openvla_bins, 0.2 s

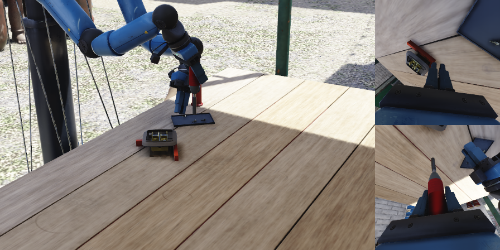R 36 -150 1626, 45 71 54, -44 -35 83, 38. L -25 -51 1783, -19 97 -15, 87 24 44, 8. Base. Camera 740, -2 -92 -39

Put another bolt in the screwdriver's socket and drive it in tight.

128 128 128 128 128 128 76 133 128 138 132 175 124 24 128 128 128
